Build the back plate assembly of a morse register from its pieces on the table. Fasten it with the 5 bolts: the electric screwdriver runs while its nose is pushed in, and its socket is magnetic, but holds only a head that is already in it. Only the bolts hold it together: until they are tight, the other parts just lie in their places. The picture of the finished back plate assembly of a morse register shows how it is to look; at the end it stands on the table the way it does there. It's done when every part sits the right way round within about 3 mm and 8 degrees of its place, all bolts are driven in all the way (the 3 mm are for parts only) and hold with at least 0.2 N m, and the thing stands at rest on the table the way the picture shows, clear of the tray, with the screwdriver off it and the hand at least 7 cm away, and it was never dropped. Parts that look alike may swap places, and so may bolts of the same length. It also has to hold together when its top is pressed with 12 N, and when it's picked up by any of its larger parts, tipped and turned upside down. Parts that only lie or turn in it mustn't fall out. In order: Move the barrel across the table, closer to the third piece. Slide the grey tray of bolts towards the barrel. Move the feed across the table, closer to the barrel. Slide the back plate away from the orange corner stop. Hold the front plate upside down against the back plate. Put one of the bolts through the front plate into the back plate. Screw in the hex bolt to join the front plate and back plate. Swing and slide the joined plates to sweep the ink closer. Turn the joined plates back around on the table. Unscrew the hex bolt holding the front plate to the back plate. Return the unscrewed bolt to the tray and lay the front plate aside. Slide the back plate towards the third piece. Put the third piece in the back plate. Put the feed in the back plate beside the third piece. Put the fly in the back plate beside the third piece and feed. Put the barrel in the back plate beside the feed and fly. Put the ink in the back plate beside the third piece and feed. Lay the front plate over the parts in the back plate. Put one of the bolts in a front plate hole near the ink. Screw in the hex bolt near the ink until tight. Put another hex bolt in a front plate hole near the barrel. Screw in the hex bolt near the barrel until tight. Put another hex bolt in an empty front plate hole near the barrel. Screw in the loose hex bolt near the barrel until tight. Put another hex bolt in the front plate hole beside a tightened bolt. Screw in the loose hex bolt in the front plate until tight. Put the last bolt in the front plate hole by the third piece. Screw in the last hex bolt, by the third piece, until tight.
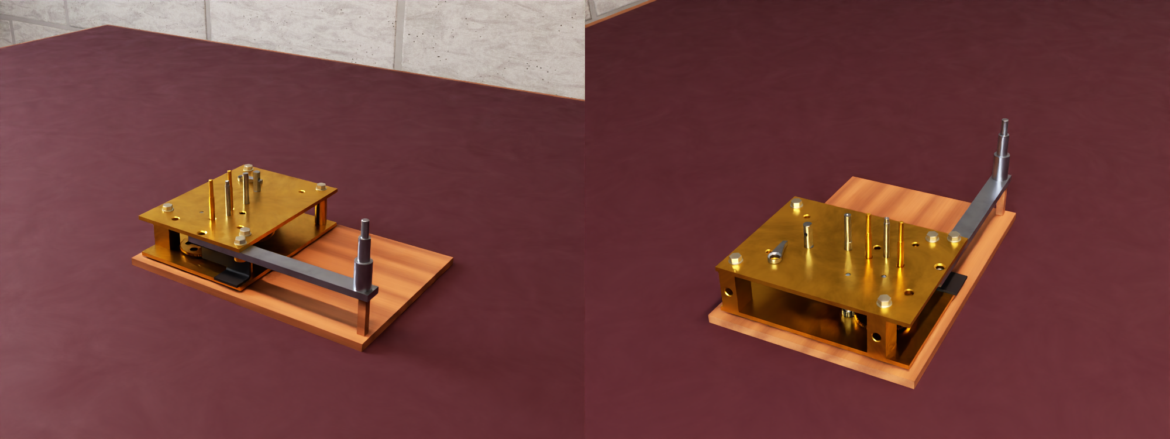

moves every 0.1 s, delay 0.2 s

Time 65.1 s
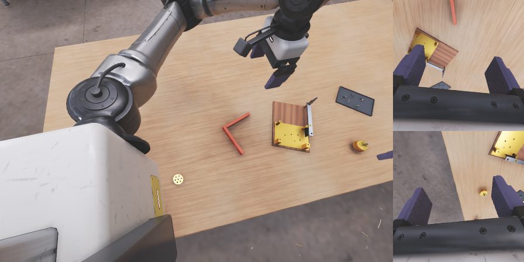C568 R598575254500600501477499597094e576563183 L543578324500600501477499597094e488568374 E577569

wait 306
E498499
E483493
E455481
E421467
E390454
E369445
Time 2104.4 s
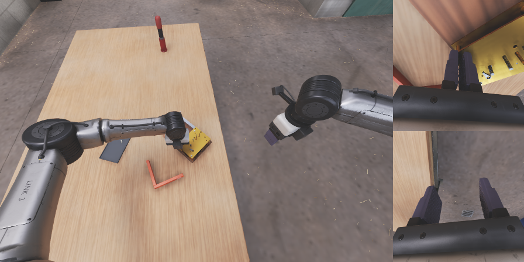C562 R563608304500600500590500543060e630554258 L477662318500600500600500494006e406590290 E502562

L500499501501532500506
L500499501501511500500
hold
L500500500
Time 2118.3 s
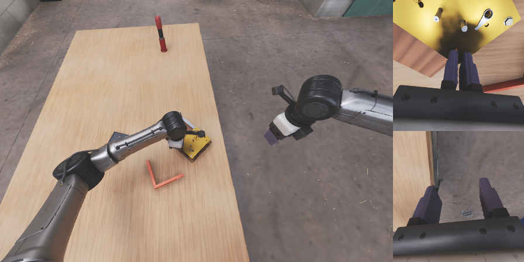C562 R563608304500600500590500543060e630554258 L478662319500600499485499401007e408618277 E502562

L500500501501518500500
L500500501500541500500
L500500501500555500500
L500500501500558500500e495483509
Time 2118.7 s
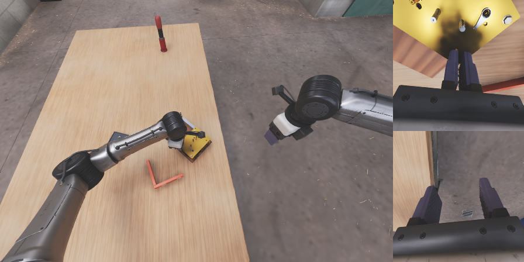C562 R563608304500600500590500543060e630554258 L478662319500600500475500403006e407617277 E502562

L500500501500559500500
L499500501500559500500
L500500501501559500500
L500500501501559500500e498484508
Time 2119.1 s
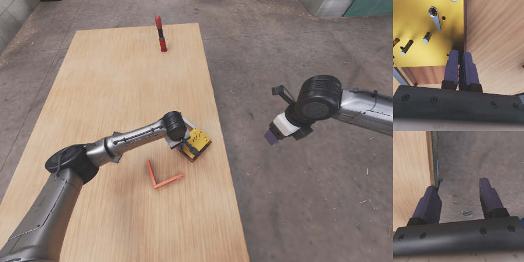C562 R563608304500600500590500543060e630554258 L479662318500600499412499453006e406611280 E502562

L500500501500559500500
L500500500500559500500
L500500500500559500500
L500500500500559500500e500486506
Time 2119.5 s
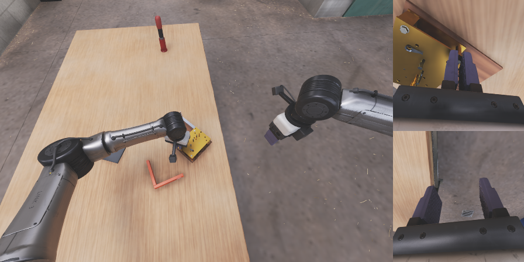C562 R563608304500600500590500543060e630554258 L478662318499600500407500537006e405605283 E502562

L500500500500559500500
L500500500500559500500
L500500500500559500500
L500500500500559500500e501487506
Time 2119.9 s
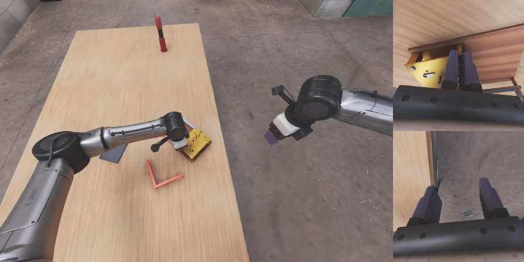C562 R563608304500600500590500543060e630554258 L478662318499600500469500595006e405600286 E502562

L500499500500559500500
L500499500500559500500
L500499500500559500500
L500499500500559500500
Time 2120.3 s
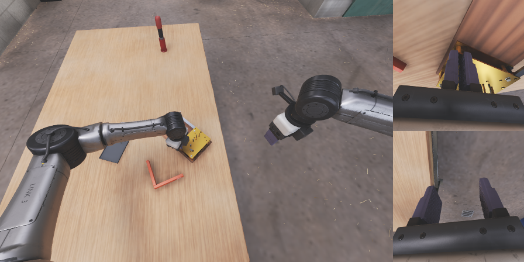C562 R563608304500600500590500543060e630554258 L478662318500600500553500585006e405594288 E502562

L500499500500559500500e502488504
L500500500500559500500
L500500500500559500500
L500500500500558500515
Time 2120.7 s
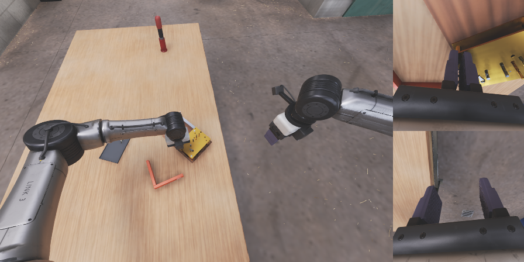C562 R563608304500600500590500543060e630554258 L477662318500600500599500514006e406591289 E502562

L500500501500541500506
L500500501500518500500
hold
hold
